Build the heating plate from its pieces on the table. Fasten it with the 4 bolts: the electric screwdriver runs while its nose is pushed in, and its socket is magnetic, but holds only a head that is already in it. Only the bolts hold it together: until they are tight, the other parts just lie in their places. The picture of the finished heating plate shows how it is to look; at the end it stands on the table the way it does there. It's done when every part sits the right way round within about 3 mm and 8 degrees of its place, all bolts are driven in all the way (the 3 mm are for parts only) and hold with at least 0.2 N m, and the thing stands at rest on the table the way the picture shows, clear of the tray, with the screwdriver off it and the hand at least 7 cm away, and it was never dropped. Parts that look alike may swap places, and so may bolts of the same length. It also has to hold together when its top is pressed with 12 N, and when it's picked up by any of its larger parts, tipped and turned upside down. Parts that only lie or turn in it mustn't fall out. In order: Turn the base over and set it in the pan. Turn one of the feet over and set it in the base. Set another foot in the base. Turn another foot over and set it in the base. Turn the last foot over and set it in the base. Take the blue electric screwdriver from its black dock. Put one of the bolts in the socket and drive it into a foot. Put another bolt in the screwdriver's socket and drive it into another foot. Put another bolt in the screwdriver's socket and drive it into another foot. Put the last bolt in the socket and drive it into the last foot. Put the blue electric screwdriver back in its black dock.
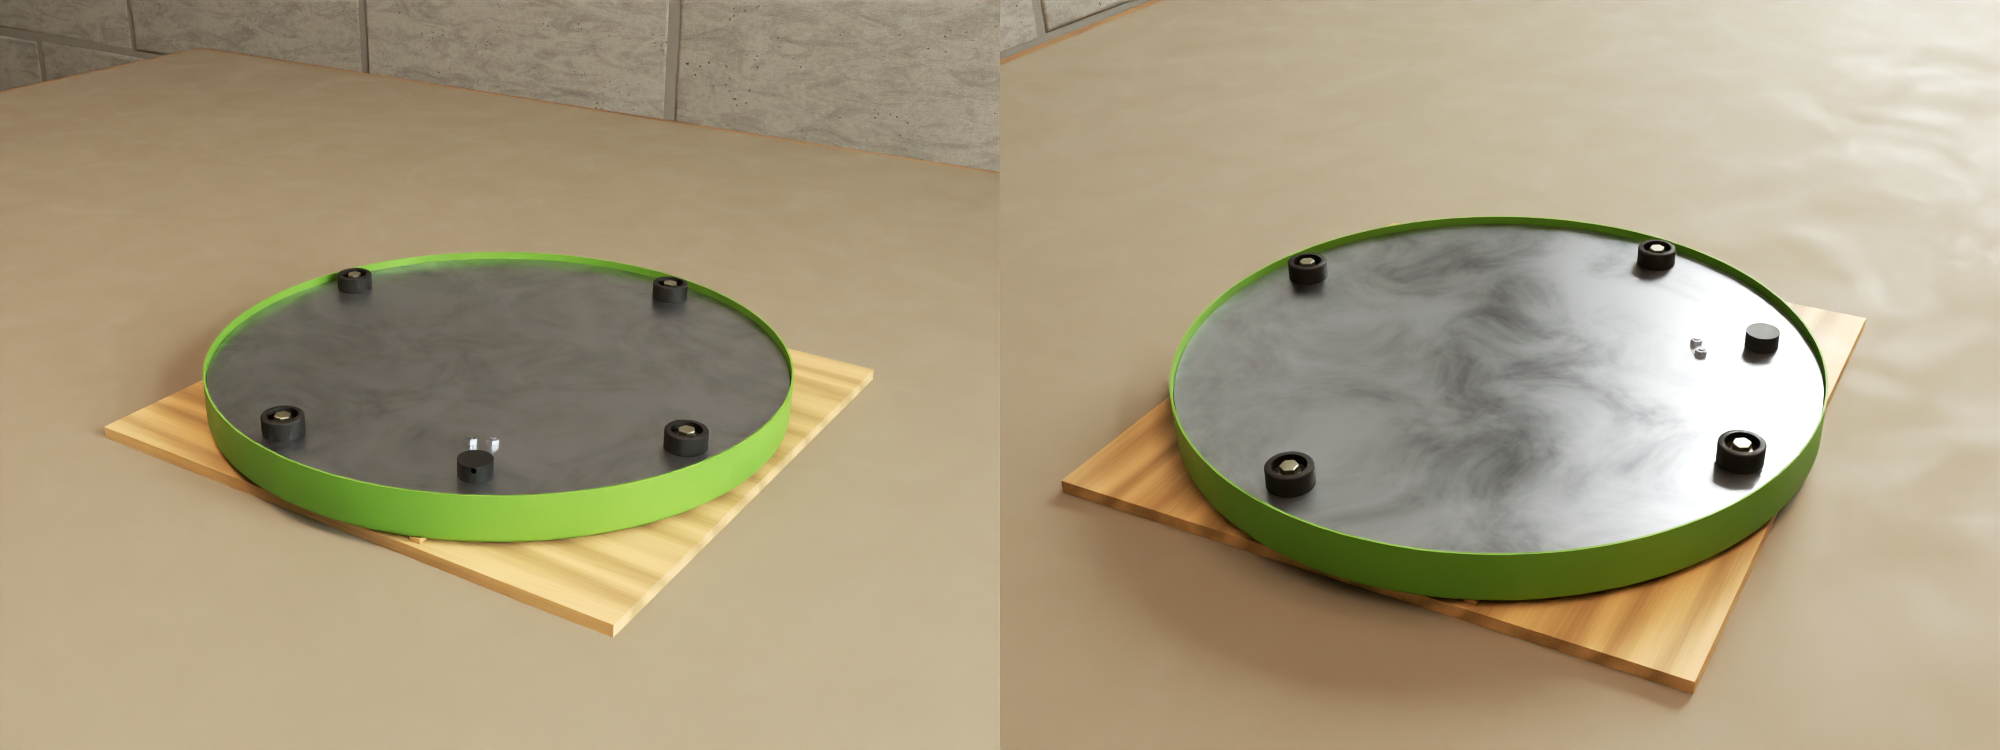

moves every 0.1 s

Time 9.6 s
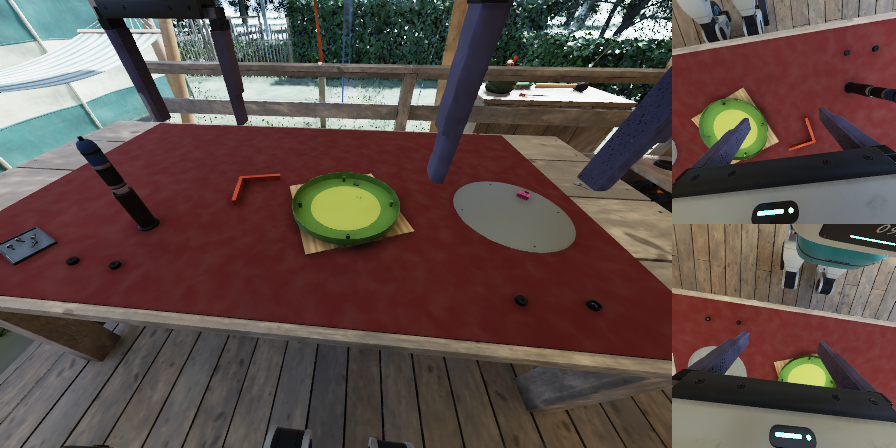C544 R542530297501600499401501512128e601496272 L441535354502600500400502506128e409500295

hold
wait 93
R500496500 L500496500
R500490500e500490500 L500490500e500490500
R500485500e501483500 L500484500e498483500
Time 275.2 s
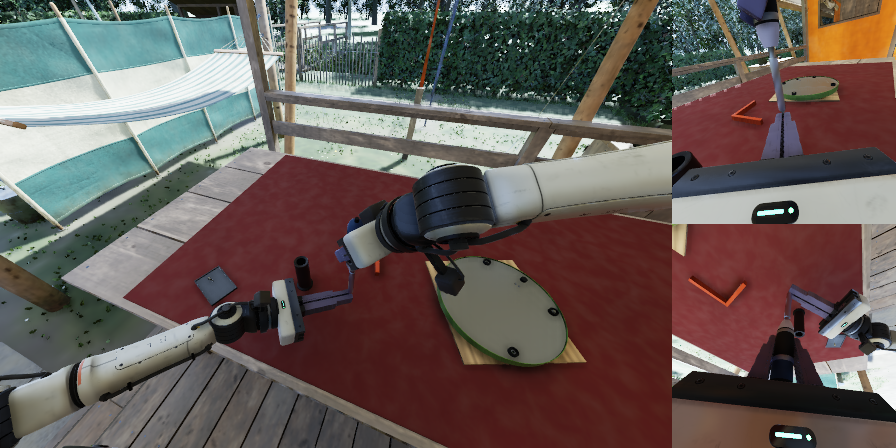C544 R507591328466583544419498441031e600516284 L508628321592520534535498407002e387591257

R496500496500471500500
R498499497500481500500 L499500501
R499499498500491500500 L499499501
hold
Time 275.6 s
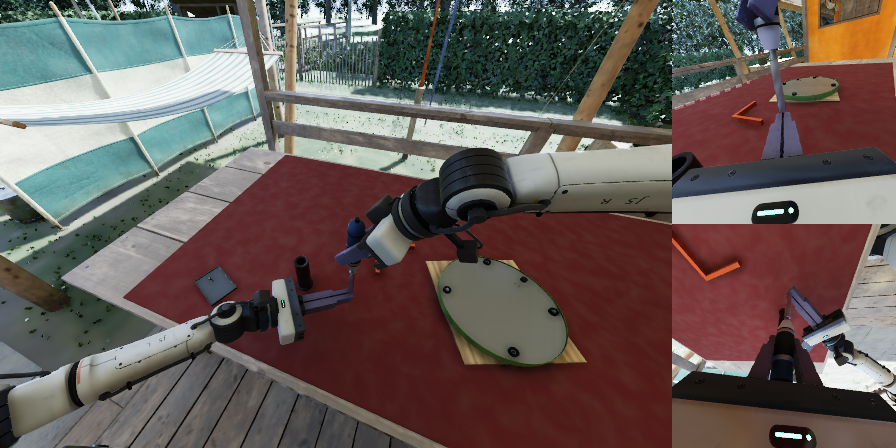C544 R505591328454583532441498419031e605519281 L508627322592520534535498406002e387591258

L500499500
hold
hold
hold
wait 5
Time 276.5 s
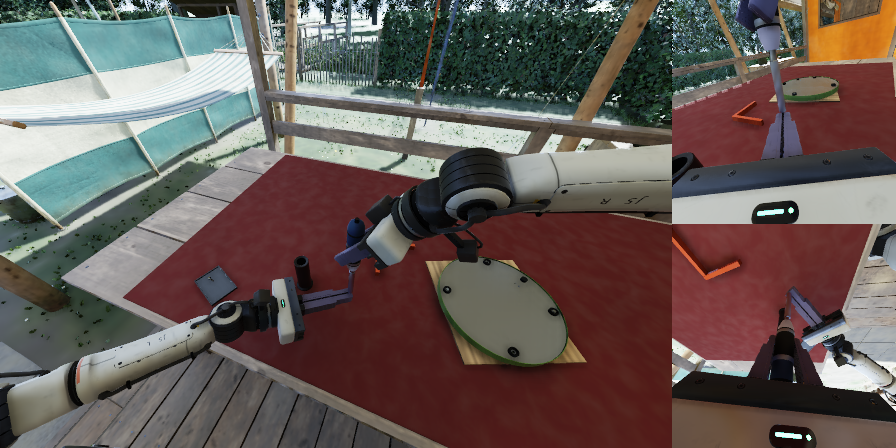C544 R505591328454583532441498419031e605519281 L508627322592520534535498406002e387590258

hold
hold
hold
hold
hold
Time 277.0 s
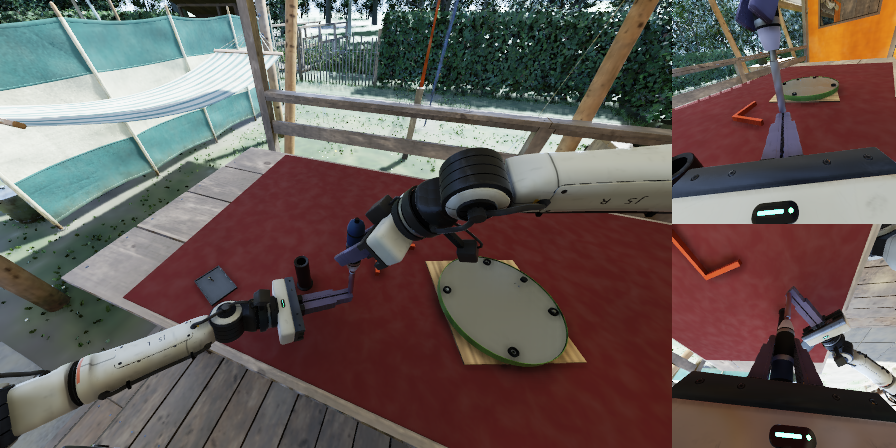C544 R505591328454583532441498419031e605519281 L508627322592520534535498406002e387590258

hold
hold
hold
hold
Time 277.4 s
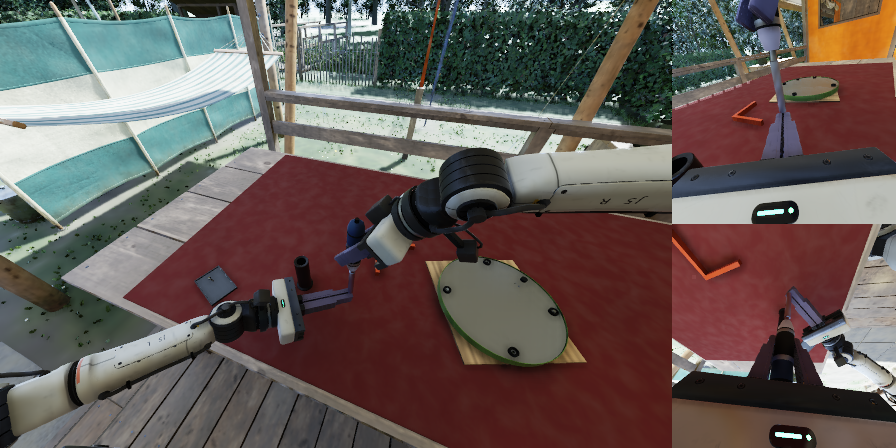C544 R505591328454583532441498419031e605519281 L508627322592520534535498406002e387590258

hold
hold
hold
hold
hold
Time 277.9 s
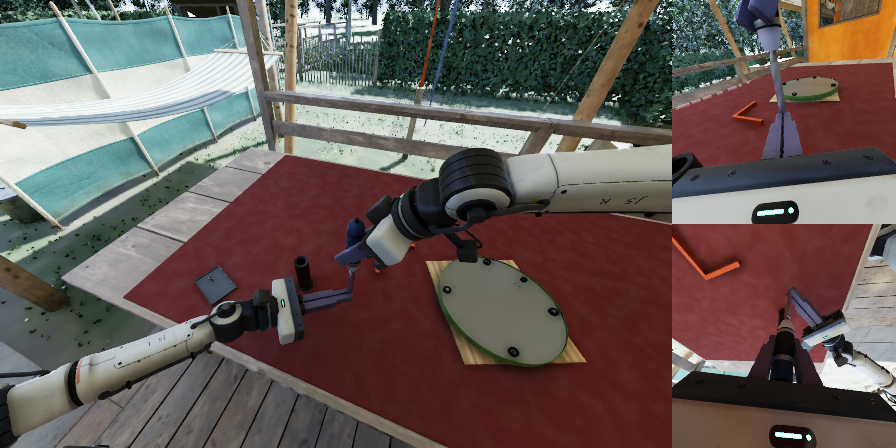C544 R505591328454583532441498419031e605519281 L508627322592520534535498406002e387590258

hold
hold
hold
hold
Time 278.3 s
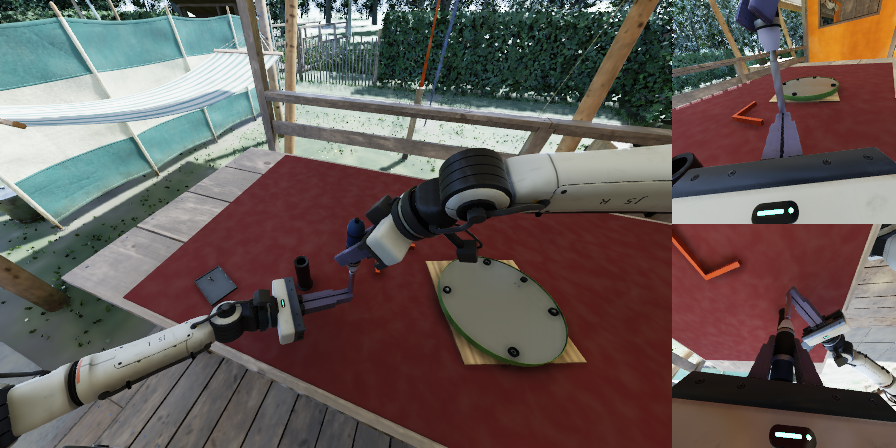C544 R505591328454583532441498419031e605519281 L508627322592520534535498406002e387591258

hold
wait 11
L500501500500500500514
L500501500500500500512
hold
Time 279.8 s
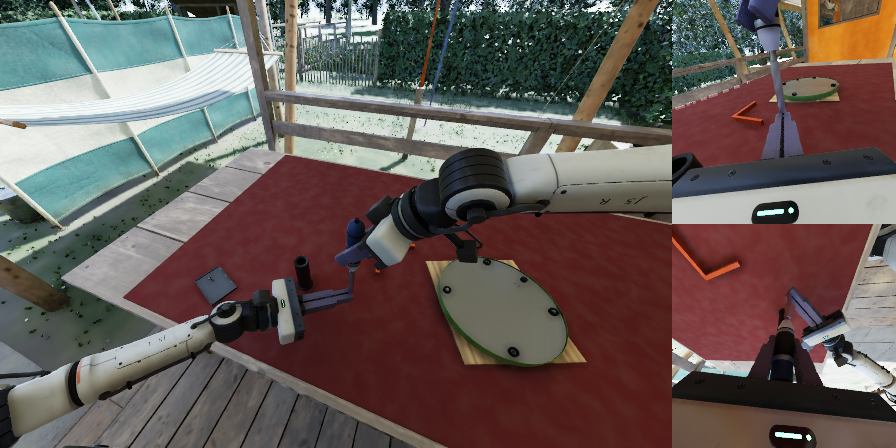C544 R505591328454583532441498419031e605519281 L508627322592520534535498406003e387591258

hold
hold
hold
R501498500500501499500 L498499499
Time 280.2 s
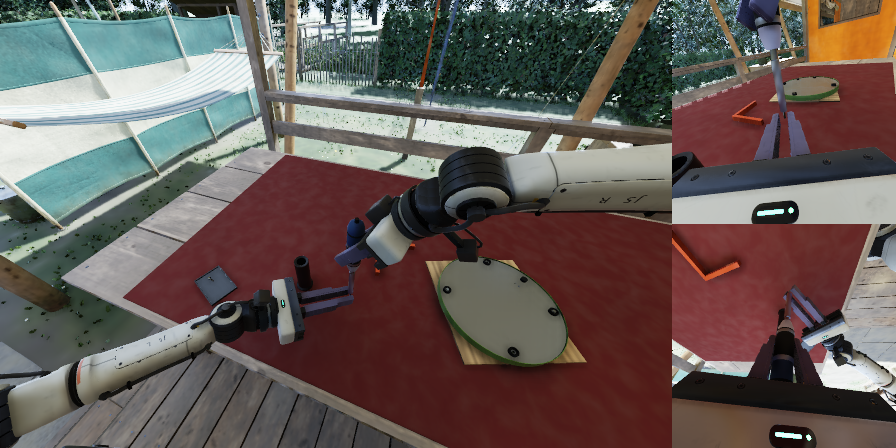C544 R505591327454583531441498419031e605519281 L508627322592520534535498406015e387591258

R504491499499503499500 L490498496
R509485497497507499500 L479498494498500500507
R523490494493518498500e506485490 L467499498489502499500
R537499490489528496500 L459500503479505499500
